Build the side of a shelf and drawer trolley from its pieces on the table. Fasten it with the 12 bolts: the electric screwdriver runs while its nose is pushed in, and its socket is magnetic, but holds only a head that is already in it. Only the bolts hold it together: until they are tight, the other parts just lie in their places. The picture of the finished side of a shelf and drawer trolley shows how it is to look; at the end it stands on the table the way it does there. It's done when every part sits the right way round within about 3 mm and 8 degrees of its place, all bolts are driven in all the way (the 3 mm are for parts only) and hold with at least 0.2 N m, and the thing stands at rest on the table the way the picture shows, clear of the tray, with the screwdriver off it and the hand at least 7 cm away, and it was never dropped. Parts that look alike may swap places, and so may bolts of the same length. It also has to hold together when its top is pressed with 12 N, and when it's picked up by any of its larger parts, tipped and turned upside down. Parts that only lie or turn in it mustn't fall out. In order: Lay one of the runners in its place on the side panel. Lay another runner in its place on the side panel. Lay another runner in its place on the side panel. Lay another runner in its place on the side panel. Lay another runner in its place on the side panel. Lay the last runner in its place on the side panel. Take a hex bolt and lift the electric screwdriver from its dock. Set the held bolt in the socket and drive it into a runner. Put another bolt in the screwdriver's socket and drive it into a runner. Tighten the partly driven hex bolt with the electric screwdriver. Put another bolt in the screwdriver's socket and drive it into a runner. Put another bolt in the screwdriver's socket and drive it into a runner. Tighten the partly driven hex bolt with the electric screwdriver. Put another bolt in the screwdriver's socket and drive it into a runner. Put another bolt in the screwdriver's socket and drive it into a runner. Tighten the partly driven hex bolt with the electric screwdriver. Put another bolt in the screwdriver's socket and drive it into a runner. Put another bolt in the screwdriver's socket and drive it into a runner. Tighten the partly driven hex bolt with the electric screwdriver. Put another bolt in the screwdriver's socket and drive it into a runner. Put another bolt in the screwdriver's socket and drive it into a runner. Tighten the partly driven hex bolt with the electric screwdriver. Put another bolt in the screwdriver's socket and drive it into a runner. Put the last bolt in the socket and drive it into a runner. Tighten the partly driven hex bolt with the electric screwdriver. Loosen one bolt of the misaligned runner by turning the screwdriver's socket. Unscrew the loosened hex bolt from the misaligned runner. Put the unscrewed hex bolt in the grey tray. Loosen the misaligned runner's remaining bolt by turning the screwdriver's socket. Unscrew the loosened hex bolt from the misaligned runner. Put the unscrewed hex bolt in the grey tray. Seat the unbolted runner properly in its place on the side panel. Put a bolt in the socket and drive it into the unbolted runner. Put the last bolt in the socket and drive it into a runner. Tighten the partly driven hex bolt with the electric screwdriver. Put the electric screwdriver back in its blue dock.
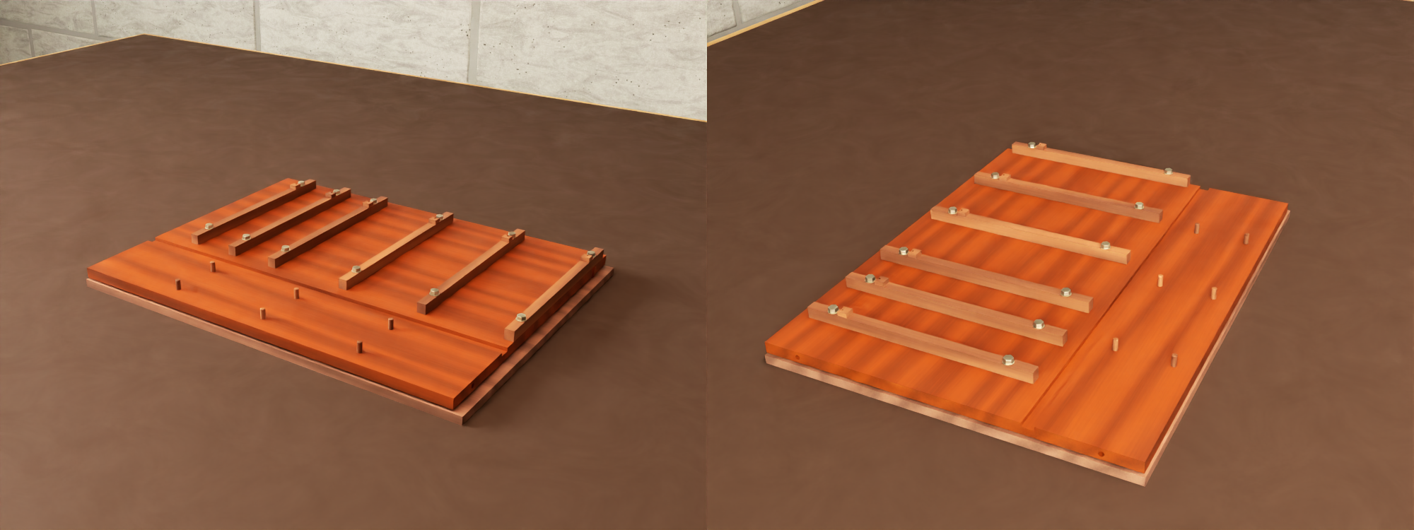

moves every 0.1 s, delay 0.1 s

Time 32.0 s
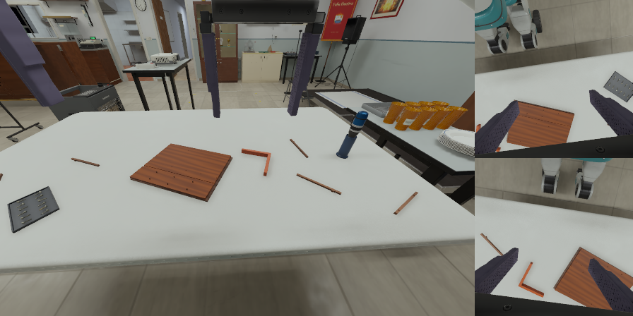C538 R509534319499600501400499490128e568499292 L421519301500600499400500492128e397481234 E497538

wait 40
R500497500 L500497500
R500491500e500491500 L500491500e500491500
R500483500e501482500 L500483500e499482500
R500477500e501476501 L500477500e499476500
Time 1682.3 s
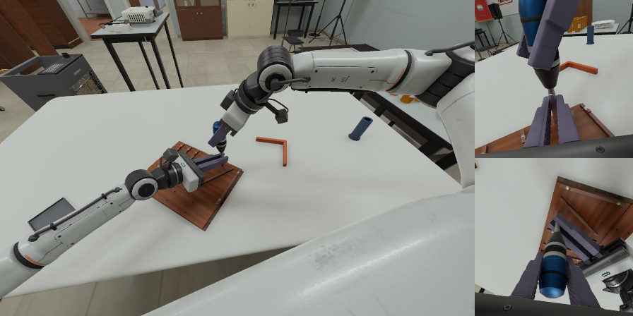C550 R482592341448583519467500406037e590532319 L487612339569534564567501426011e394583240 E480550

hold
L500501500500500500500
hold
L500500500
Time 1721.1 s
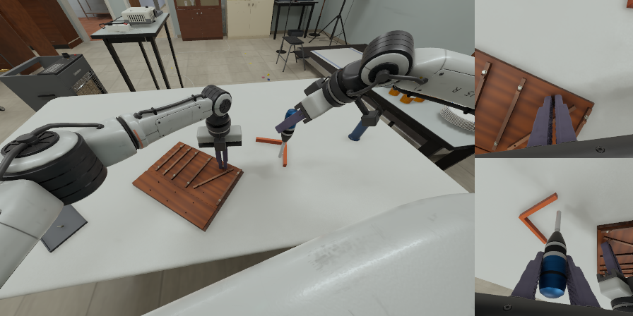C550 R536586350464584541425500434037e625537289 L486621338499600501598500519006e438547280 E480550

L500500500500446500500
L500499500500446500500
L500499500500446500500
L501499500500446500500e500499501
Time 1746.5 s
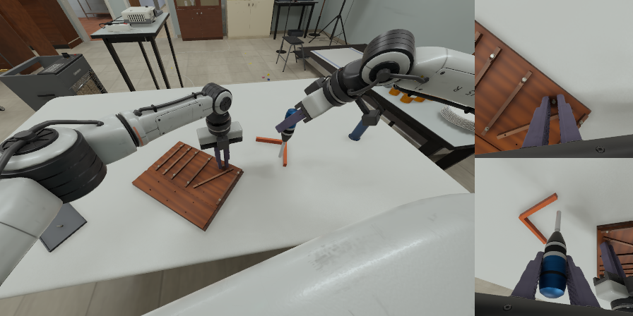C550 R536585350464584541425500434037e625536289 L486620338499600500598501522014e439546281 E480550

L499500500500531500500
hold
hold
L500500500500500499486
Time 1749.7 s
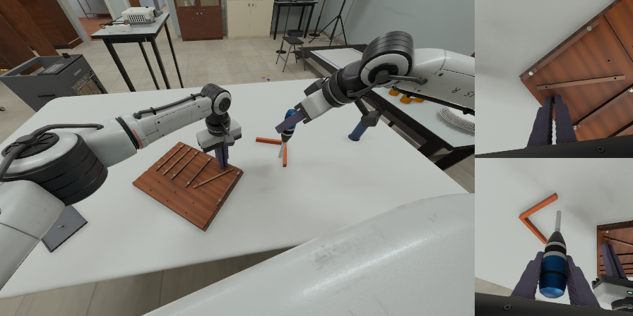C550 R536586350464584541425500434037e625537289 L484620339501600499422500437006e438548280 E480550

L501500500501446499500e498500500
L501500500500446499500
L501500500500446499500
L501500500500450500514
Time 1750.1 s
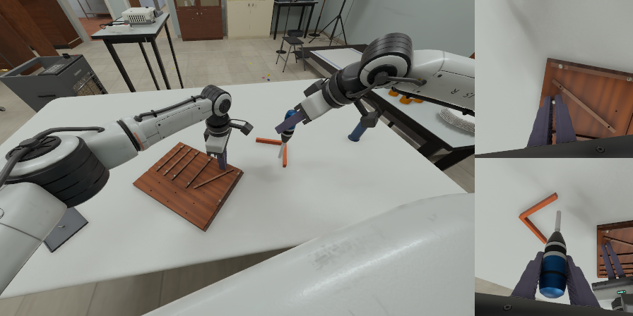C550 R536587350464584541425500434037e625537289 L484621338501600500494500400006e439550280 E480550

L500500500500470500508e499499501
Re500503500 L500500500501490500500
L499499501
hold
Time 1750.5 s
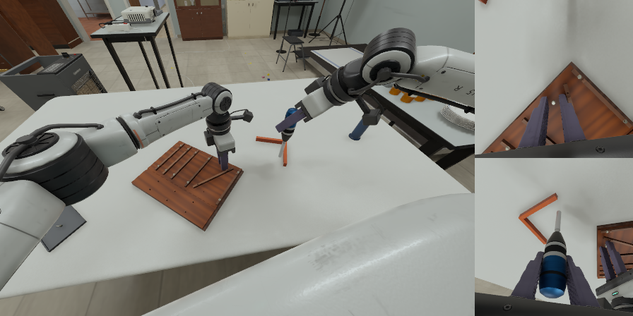C550 R536585350464584541425500434037e625536289 L485620337500600501541501409020e438548280 E480550

hold
hold
hold
hold
hold
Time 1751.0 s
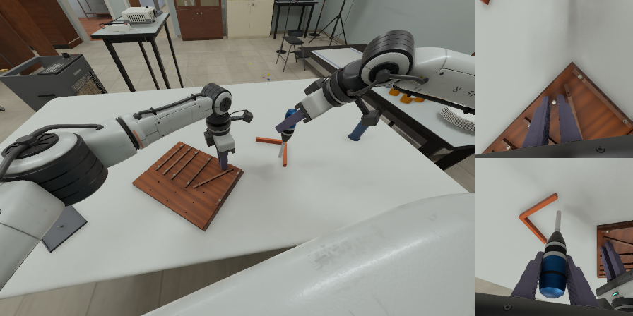C550 R536586350464584541425500434037e625537289 L485620337500600501541501409014e438548280 E480550

hold
L500500500500502500500
L500500500500521500500
L500500499500542500500
L500500499500552500500
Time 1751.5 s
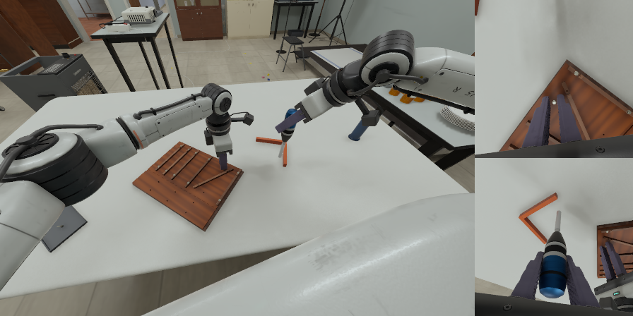C550 R536586350464584541425500434037e625537289 L484620338500600501519501402014e438548280 E480550

L500500500499554500500
L501500500499554500500
L501500500500554500500e500497501
Re500499500 L500500500500554500500
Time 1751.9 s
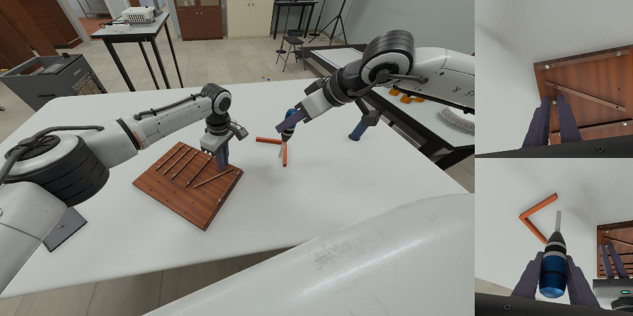C550 R536585350464584541425500434037e625536289 L484620339501600500441500419014e438549280 E480550

L499499500500553500500
L500500499500553500500
L500501499500554500500
L500500500500554500500
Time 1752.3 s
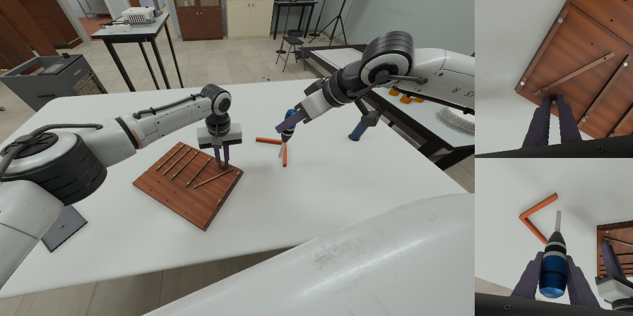C550 R536586350464584541425500434037e625537289 L484621340500600499401500489014e438548280 E480550

L500500500500554500500
L500500500500554500500e502497501
L500500500500554500500
L500499500500554500500
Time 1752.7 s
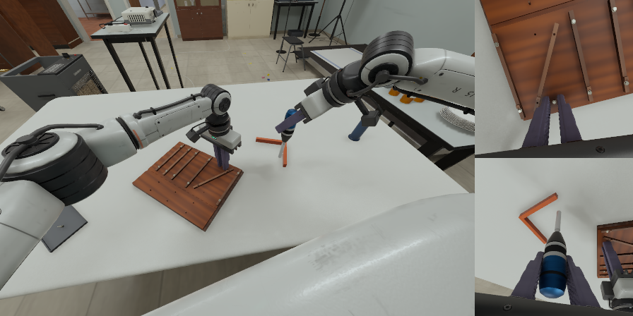C550 R536586350464584541425500434037e625537289 L486621340500600499425501566014e438548280 E480550

L500500500500554500500
L500500500500554500500e500497501
Re500501500 L499500499500554500500
L499499500500554500500
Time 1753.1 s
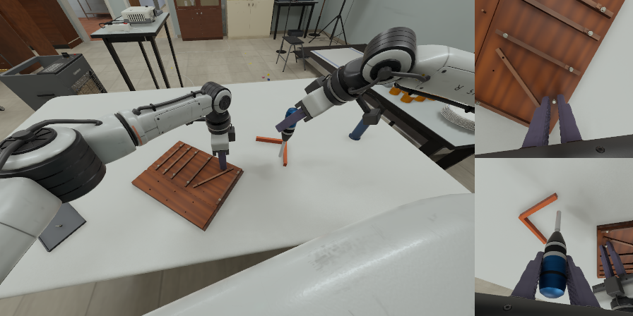C550 R536584350464584541425500434037e625536289 L487619339499600499498501600014e439545281 E480550

L500499500501553500500
L501501499500553500500
L500499501500554500500
L500499500500554500500
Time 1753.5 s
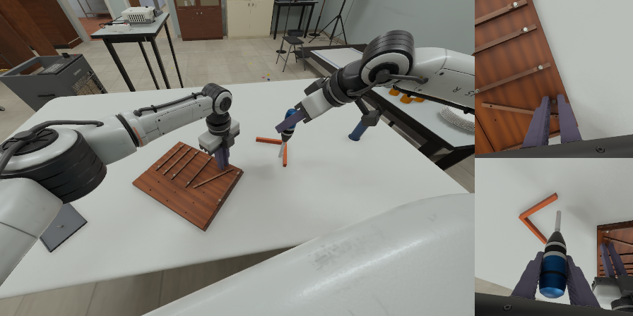C550 R536586350464584541425500434037e625536289 L487620338499600500572501569014e439546281 E480550

L500500500500554500500
L500500500500554500500e498498500
Re500500500 L500500500500551500500
L500500501500533500500
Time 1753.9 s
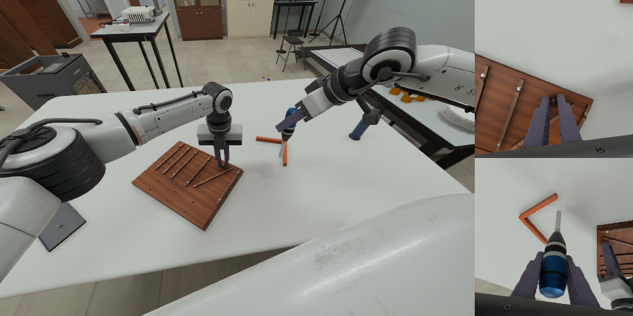C550 R536585350464584541425500434037e625536289 L486619337499600501600501494014e439545281 E480550

L500500500500512499500
hold
L500500500500500500486
hold
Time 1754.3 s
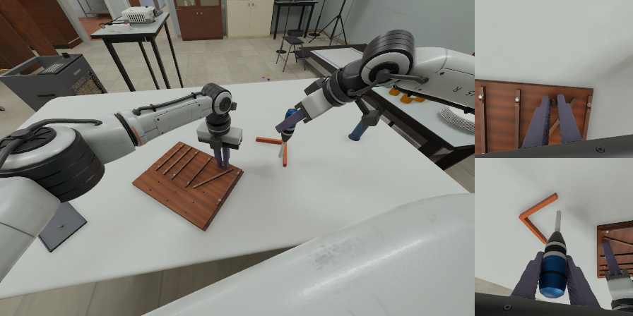C550 R536586350464584541425500434037e625536289 L486620337500600501597500474014e438546281 E480550

hold
hold
L500500499500497500500
L500499499500479500500
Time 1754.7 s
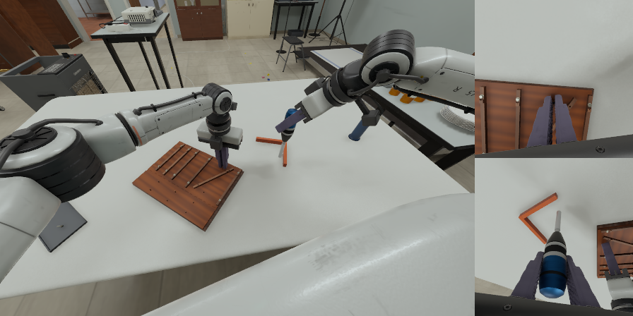C550 R536585350464584541425500434037e625536289 L486620337499600501597501474006e439546281 E480550

L500499499500458500500
L500499499500448500500
L500499500500446500500
L500499500500446500500e500499500
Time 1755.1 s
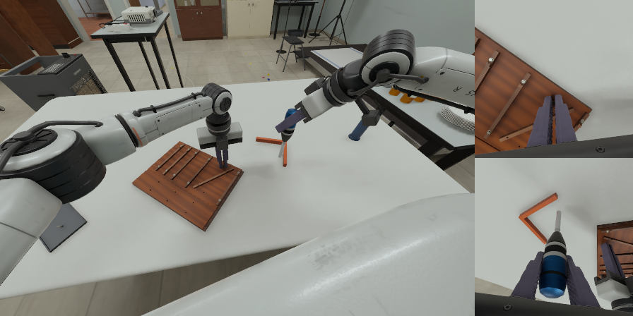C550 R536585350464584541425500434037e625536289 L486620338499600501593501537006e438547281 E480550

Re500500500 L500500499500446500500
L500500500500447500500
L500500500500447500500
L500500500500446500500
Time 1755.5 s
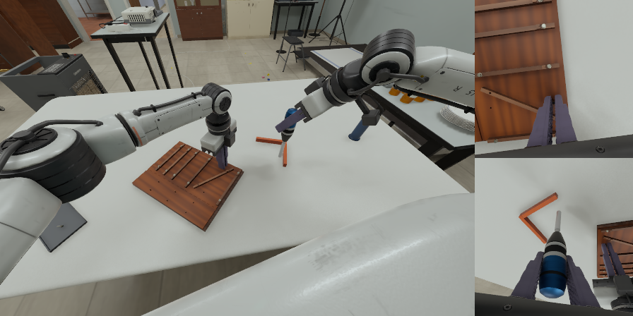C550 R536585350464584541425500434037e625536289 L487620339499600500536501593006e439546281 E480550

L500500500500446500500
L500500500500446500500e499499500
L500500501500446500500
L500500501500446500500
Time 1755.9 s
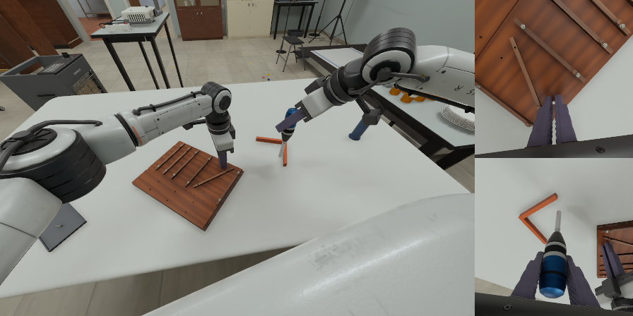C550 R536585350464584541425500434037e625536289 L486619340499600499455501590006e439546281 E480550

L500500501501446500500
L500500501501446500500e498499500
L500500501500446500500
L500500501500446500500
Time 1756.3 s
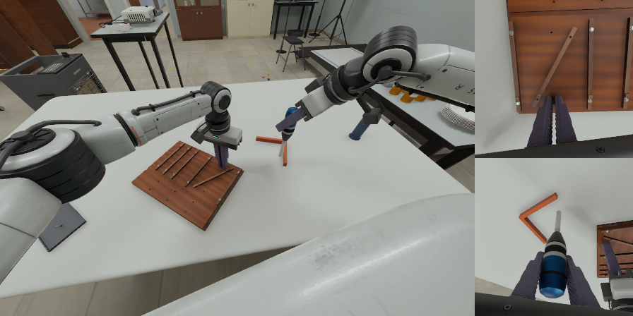C550 R536584350464584541425500434037e625536289 L485619340500600498404501527006e438546281 E480550

L500500501501446500500
L500500501501446500500e498499500
L500500501501446500500
L500500501501446500500
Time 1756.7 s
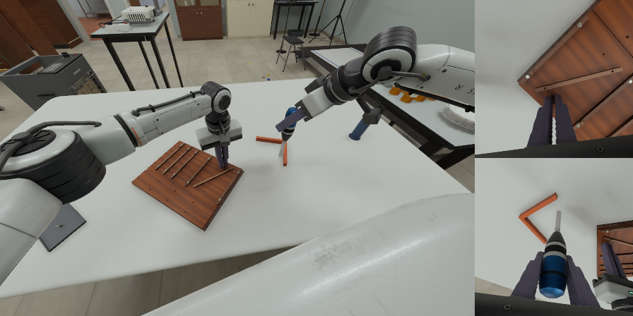C550 R536584350464584541425500434037e625536289 L484619339501600499415500447006e438547281 E480550

L500500501500446500500
L500500501500446500500e501500500
L500500501501446500500
L500500500501447500500
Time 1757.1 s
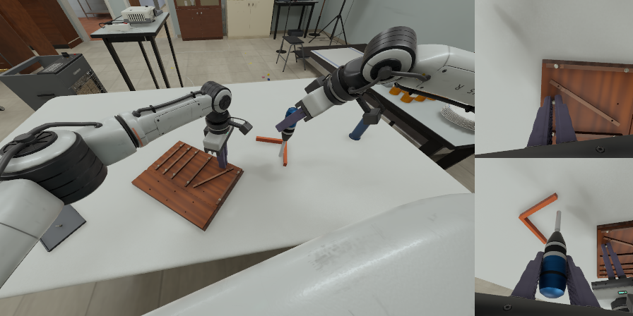C550 R536584350464584541425500434037e625536289 L484619338501600500482500402006e438547281 E480550

L499500500500449500514
L499500500500467500508e500499500
L499500500501488500500
L500500500
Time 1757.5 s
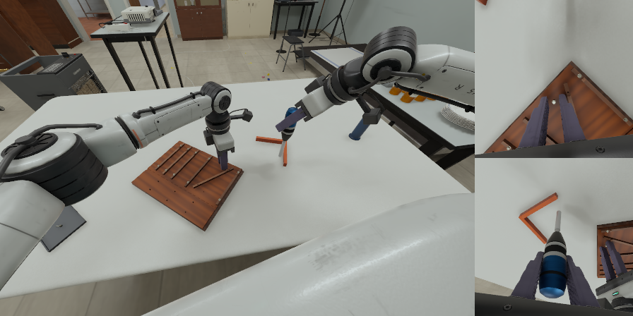C550 R536585350464584541425500434037e625536289 L484619337500600501540500409020e438548280 E480550

hold
hold
hold
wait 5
L500500500500516500500
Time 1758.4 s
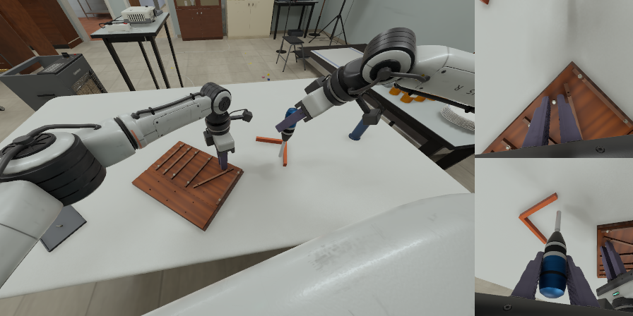C550 R536585350464584541425500434037e625536289 L485619337501600501541501409014e438548280 E480550

L500500500500539500500
L500500500500551500500
L500500500500554500500e502496500
Re500498500 L500499500500554500500
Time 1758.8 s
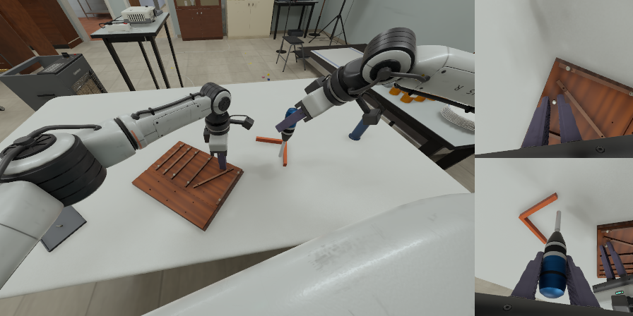C550 R536585350464584541425500434037e625536289 L484619338501600501493501400014e437548280 E480550

L500499500500554500500
L500501500500554501500e501498501
L500499500500554501500
L500499499500554500500
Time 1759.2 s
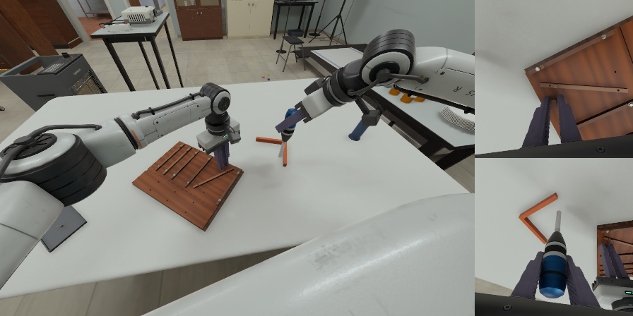C550 R536585350464584541425500434037e625536289 L484620339501600500421501438014e438547280 E480550

L500499500500553500500
L500500500500553500500e502498500
L501501499499554500500
L500501499500554500500
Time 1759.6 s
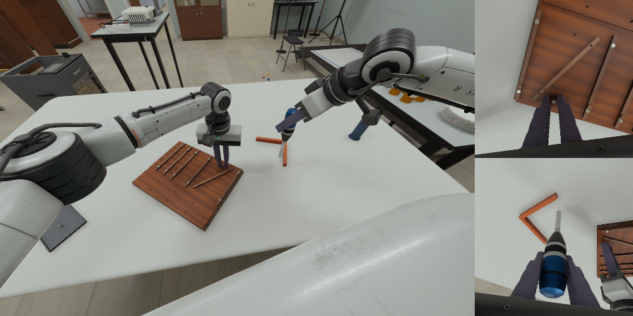C550 R536586350464584541425500434037e625536289 L485620340500600499401501516014e438548280 E480550

L500500500500554500500
L499499501500554500500e500496501
Re500502500 L500500500500554500500
L499499500500554500500
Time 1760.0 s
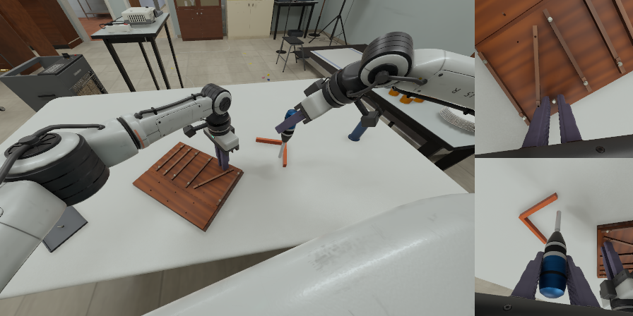C550 R536585350464584541425500434037e625536289 L486620340500600499445501584014e439547281 E480550

L500499500500554500500
L500501500500554500500
L500500501501554500500
L500500500501553500500
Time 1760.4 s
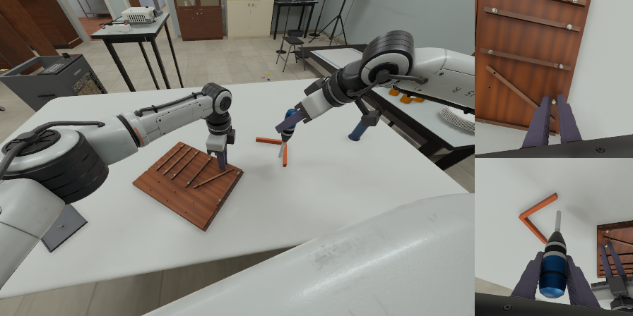C550 R536586350464584541425500434037e625536289 L487620339499600499525501597014e439547281 E480550

L500500500500553500500e499497500
L500500500500554500500
L500499500500554500500
L500499499500554500500
